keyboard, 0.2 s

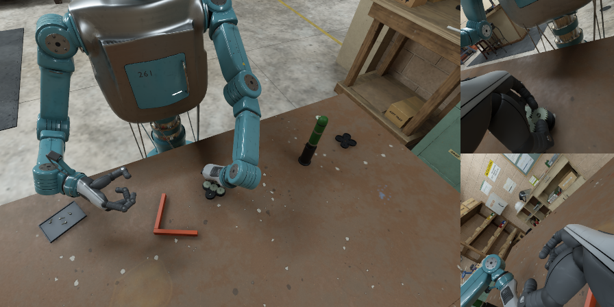R -230 553 322, 90 0 43, 42 17 -89, 25, tips 17 19 107, 16 75 107, 6 44 74. L -24 725 440, 7 98 20, 92 1 -39, 13, tips 17 -28 107, 17 -65 108, 6 -45 63. Base. Camera 744, 2 79 61, 100 -3 0

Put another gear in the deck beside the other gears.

R> x1 L> f2 e1 x13
